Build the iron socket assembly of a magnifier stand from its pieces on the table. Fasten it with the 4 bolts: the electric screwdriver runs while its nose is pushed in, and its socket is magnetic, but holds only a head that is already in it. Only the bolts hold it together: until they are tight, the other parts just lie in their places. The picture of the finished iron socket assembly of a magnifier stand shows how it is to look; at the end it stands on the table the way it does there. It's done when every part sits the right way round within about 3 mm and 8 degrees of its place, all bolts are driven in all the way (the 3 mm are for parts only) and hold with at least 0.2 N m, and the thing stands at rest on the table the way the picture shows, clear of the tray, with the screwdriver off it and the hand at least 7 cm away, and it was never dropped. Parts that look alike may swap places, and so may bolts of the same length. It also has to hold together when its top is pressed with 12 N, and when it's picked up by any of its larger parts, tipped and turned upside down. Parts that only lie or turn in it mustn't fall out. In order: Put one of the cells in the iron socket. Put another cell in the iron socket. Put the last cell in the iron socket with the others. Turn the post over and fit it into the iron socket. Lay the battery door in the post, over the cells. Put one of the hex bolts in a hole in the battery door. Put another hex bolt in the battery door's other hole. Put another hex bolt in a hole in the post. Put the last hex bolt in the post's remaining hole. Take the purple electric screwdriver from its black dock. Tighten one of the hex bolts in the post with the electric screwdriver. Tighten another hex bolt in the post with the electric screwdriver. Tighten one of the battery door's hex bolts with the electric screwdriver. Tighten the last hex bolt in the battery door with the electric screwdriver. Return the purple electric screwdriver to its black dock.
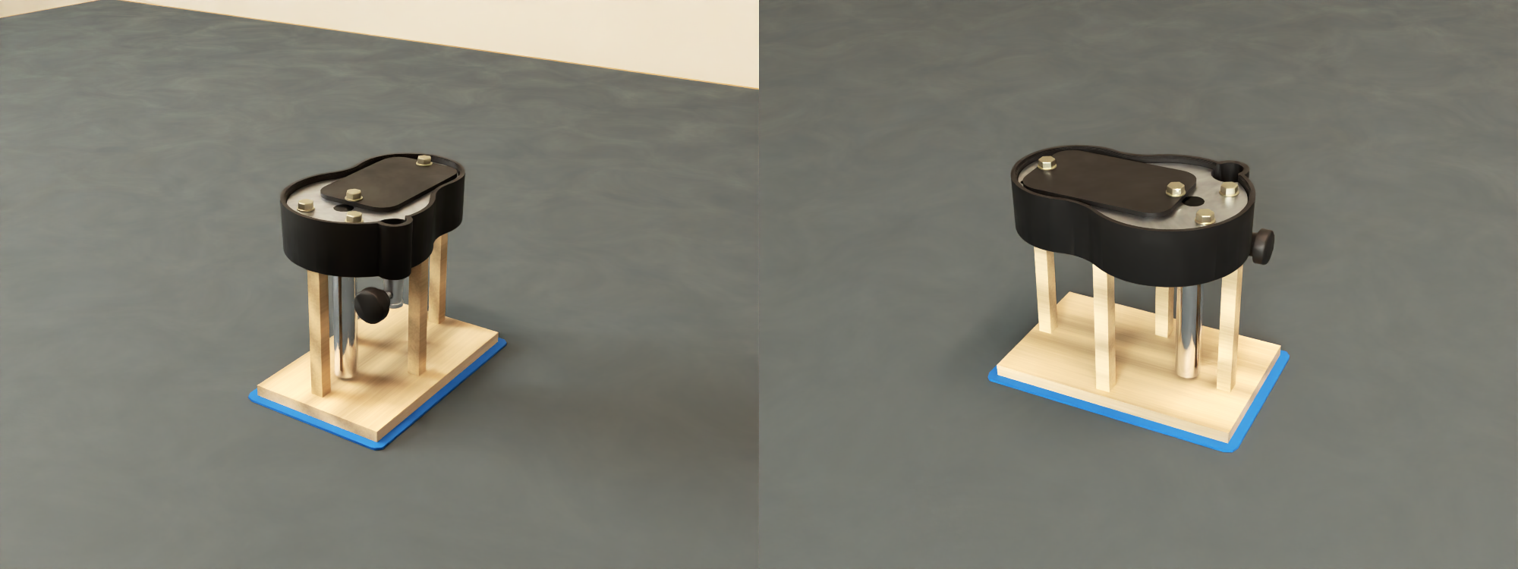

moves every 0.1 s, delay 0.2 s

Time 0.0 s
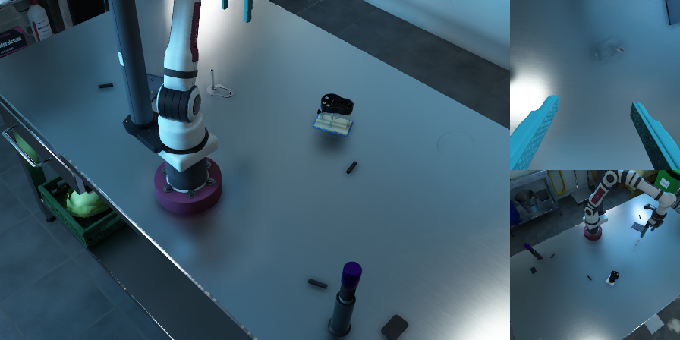C547 R490712592501600499429501571080

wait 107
R495501500500501500460
R485504500500503501460
R473509500500506502460
R462516501500508503460
R456521501499508504460
R454523500499509504468
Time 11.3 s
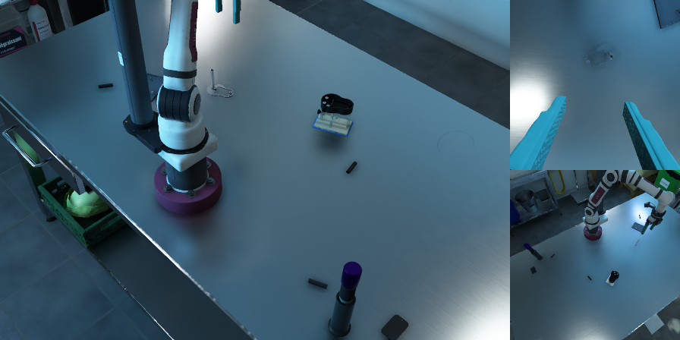C547 R484714592500600499433500574063

R455524500499509504500
R456525502499509504500
R456525503499509504500
R455525502500509504500
R455524501500509505500
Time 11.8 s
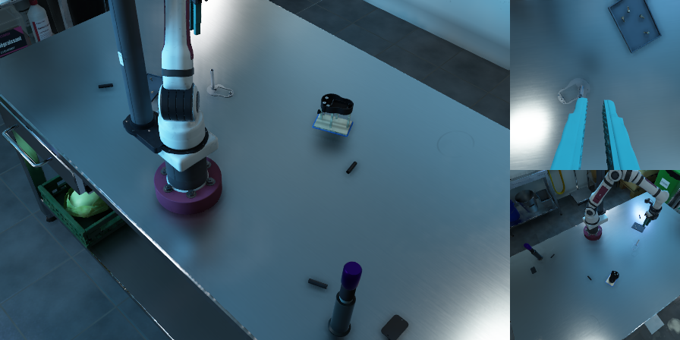C547 R461726592494600498445499584017

R456523501499509505500
R457522501499509504500
R457524500499509504500
R457525500499509504500
R457524501499510505500
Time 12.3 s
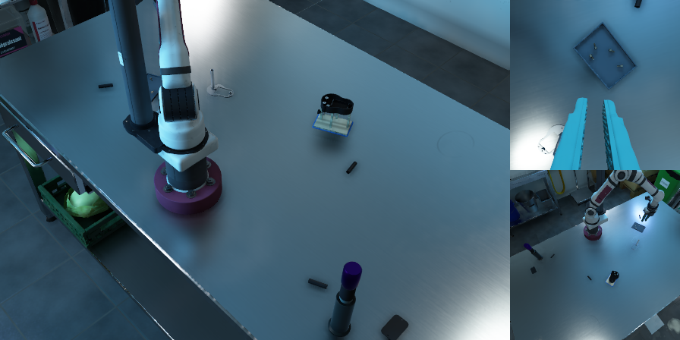C547 R435740593488599498461497592017

R457522502499510505500
R457522501498509504500
R457524502498509504500
R456526503499509504500
R459527503499508504500
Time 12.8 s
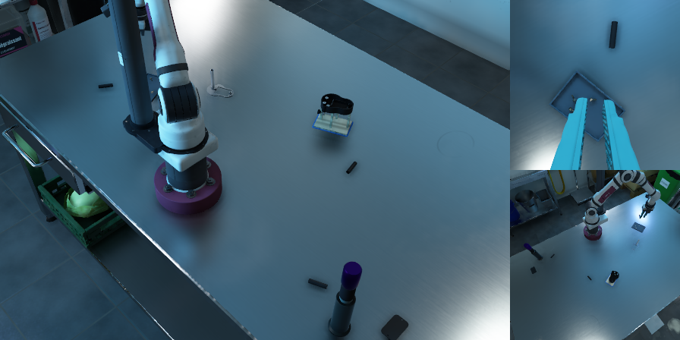C547 R415751593482598497476499597017

R465527502499506504500
R475525502500504503500
R485523501
R493517501
hold
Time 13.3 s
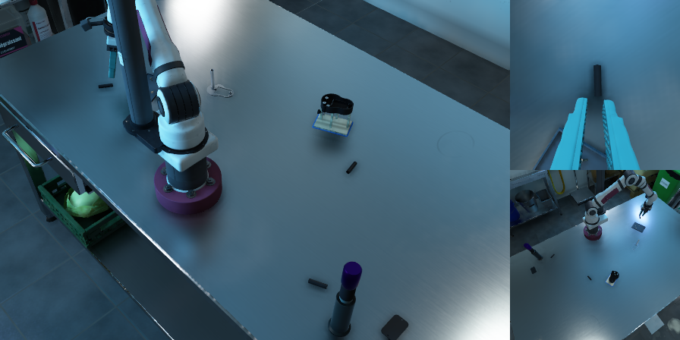C547 R395767593477597496489501599017

hold
R500500500
hold
hold
hold
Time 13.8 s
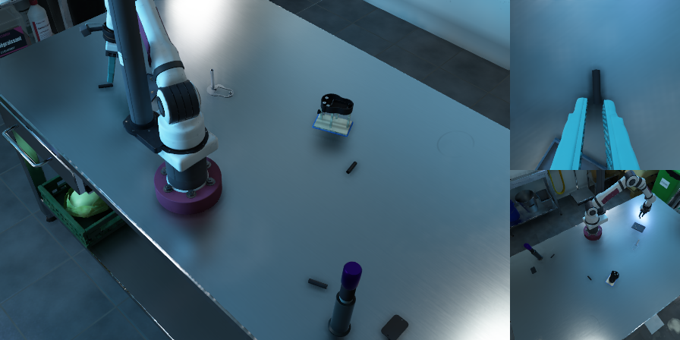C547 R394770593476597497489500599017

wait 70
R496502500500499498500
R491504499501498494500
R486506498501496491500
R482508497502495489500
R482508497502495488500
R484507498502496489500
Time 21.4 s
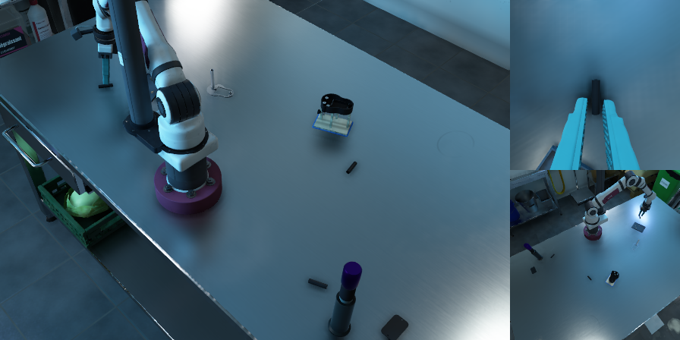C547 R390772593486599497485501599017

R489508499501497493500
R494511499501498497500
R497510500500499499500
R499505500
hold
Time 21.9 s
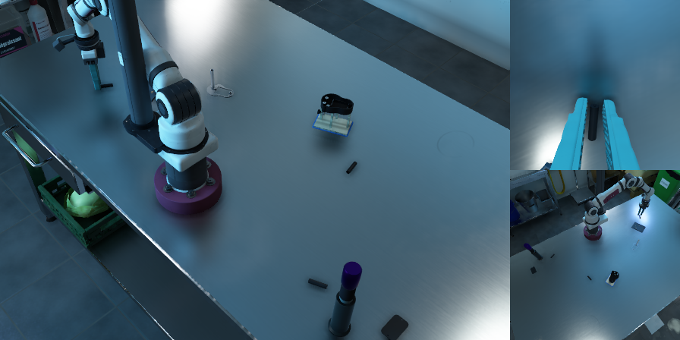C547 R384777592500600499479501598017

R500499500501500500495
hold
hold
R500500500500500500496
R500500500500500500497
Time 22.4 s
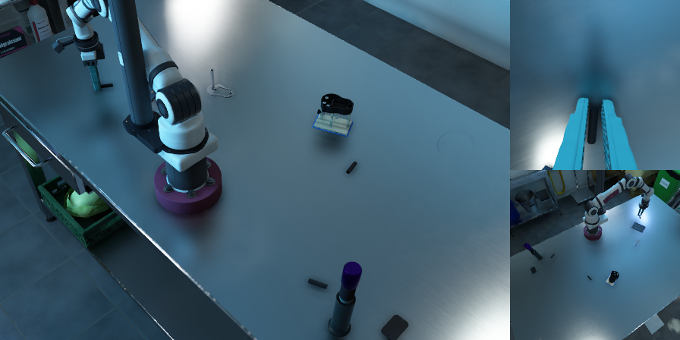C547 R384777592500600500479500598012

R500500500500500500497
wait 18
R500493500
R501479500
R510471500
R526472500500502501500
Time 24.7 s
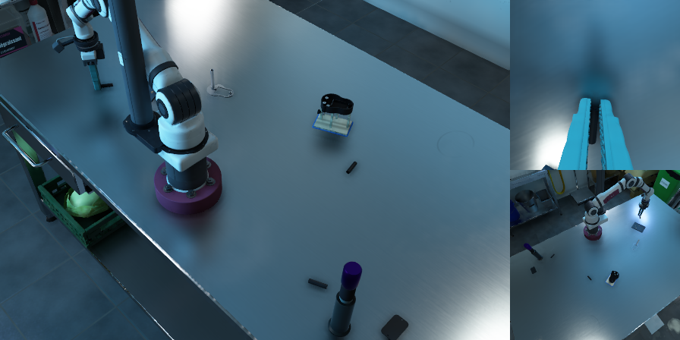C547 R384776592500600500479500598009

R539478499500503501500
R547483497499503500500
R550487496499503500500
R552489496500504500500
R553490495500504500500
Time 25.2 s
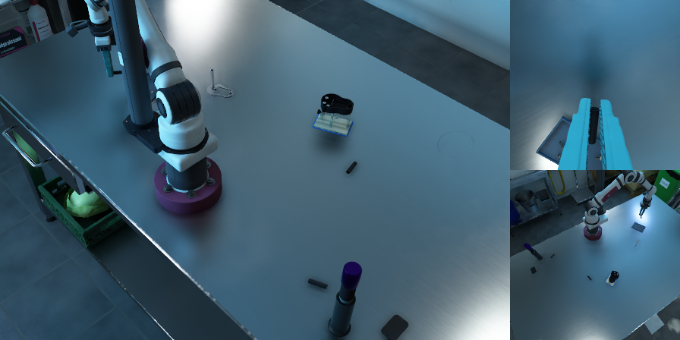C547 R398763592498600500482500598009

R552490494500504500500
R552489493500505500500
R551489492499505500500
R551489493499505500500
R552488494500505500500
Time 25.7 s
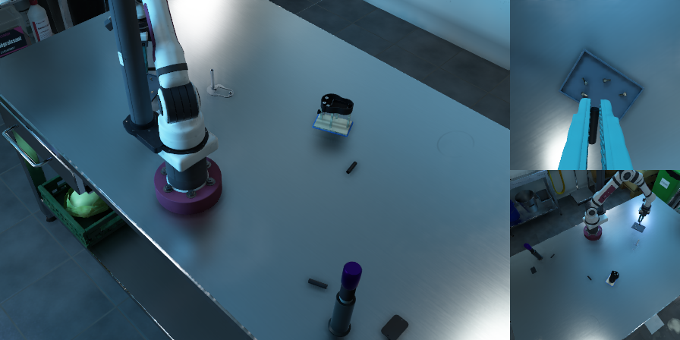C547 R425757589496600501490498599009

R552489494500505500500
R551491494500505500500
R551492493500506501500
R552492492499506501500
R552492491499506500500
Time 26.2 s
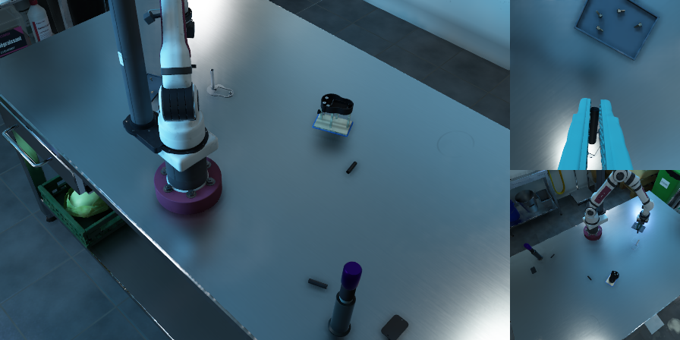C547 R452751586493600502499498600009

R552491491500506500500
R552491491500506500500
R552491491499506500500
R553492490499506501500
R554493489500506501500
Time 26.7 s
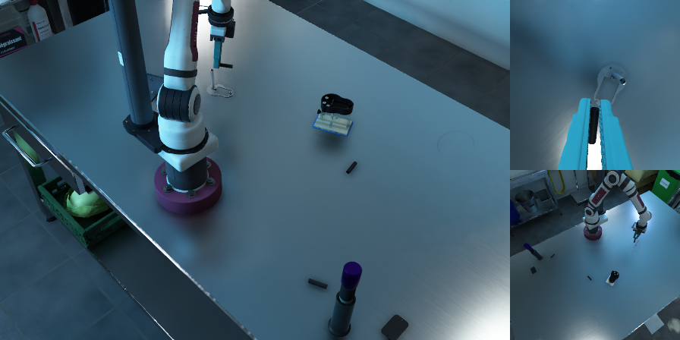C547 R476747582490599503509498600009

R553494488500505500500
R552494488499505500500
R552495487499506500500
R553496485500506500500
R553497482500505501500
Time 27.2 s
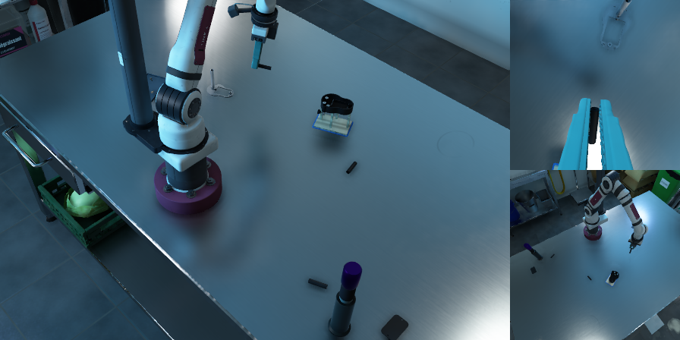C547 R504743577487599504519498598009

R551497480499505501500
R550497478499505500500
R549498477499505500500
R547501475499505501500
R545505474499505501500
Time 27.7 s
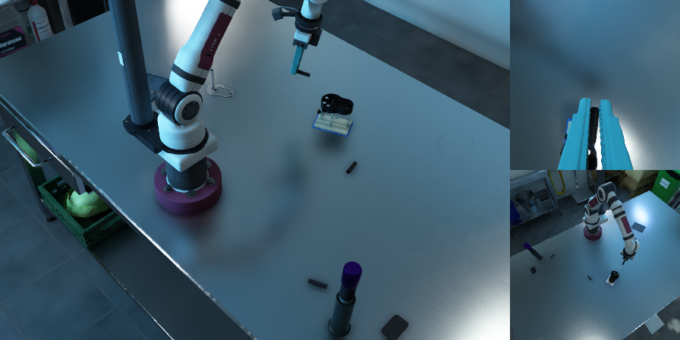C547 R533741567484599505530500595009

R538511476500504500500
R528517482
R516521490499501499500
R507523497
R502519500
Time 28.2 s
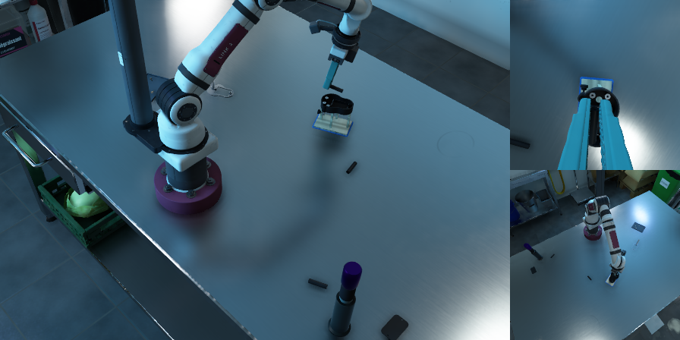C547 R554744555482598506536501593009

hold
R500502500
hold
hold
hold
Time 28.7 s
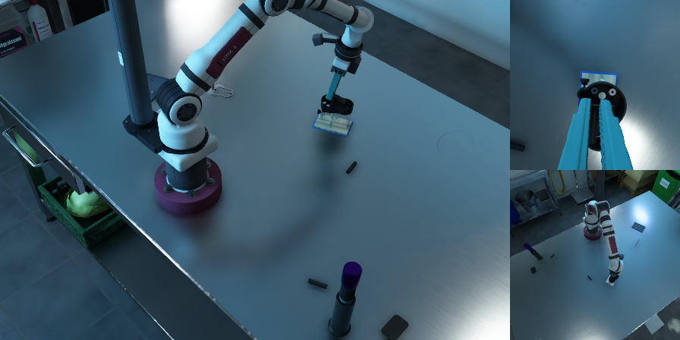C547 R555752554483598505537501593009

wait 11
R500501500
R500503500
R500505500
R501505501
R502505501
R502505501501499499500
R501505500
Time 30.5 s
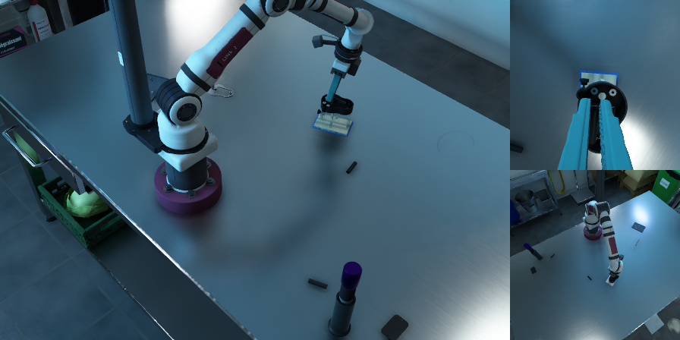C547 R556753554483598505537502593009

R501505500
R500505500
R500506500
R500505499
R501503499
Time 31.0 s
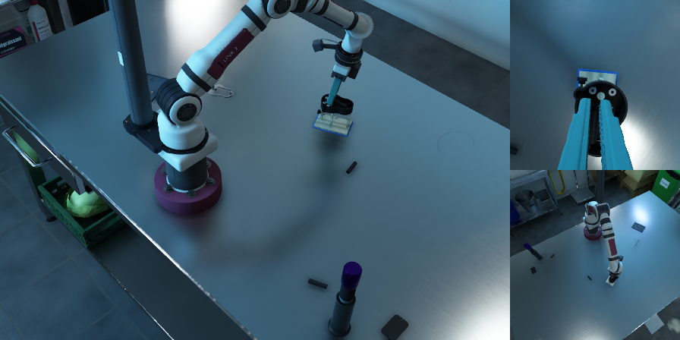C547 R556756555483598506536500593009

R502501499
R502500499
R502500499
R502500499
hold
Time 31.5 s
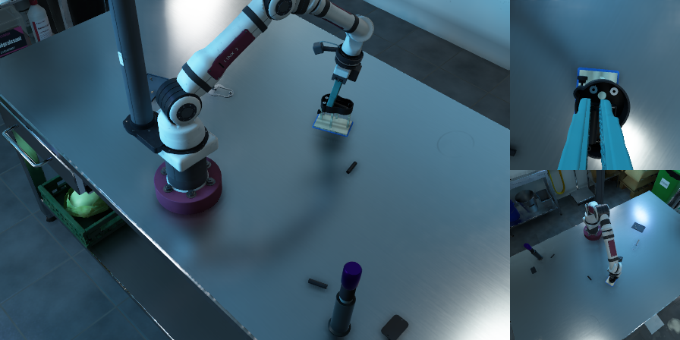C547 R557758554483598506536500593009

R500500500
hold
hold
hold
hold
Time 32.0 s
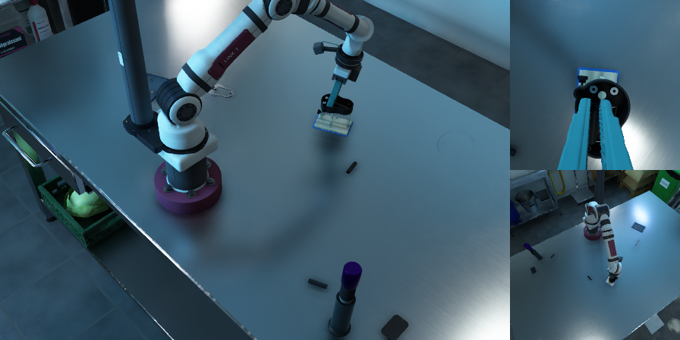C547 R557758554483598506536500593009

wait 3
R500501500
R500501500500500500504
R500501500
hold
hold
R501498501
R501494501
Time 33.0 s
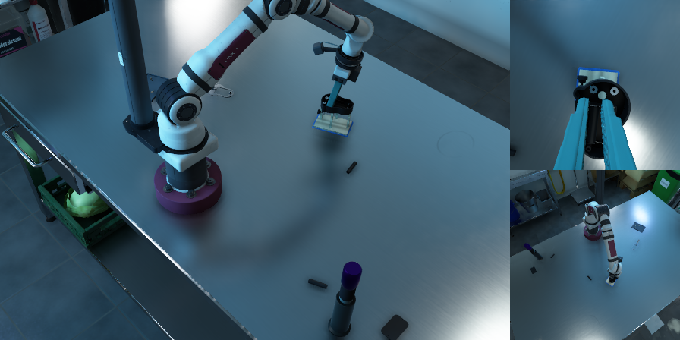C547 R557758554484598506536500593013

R500490500
R500488499
R500489499499500500508
R500491500
R499495500500500501500
